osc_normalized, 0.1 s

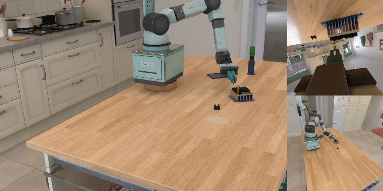R 431 26 95, 55 -78 -30, 82 58 0, 6. Camera 955 -1665 642, -51 79 -34, 85 53 -4

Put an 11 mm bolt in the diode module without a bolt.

[0.001, -0.008, -0.020, -0.019, -0.012, 0.018, 1.00]
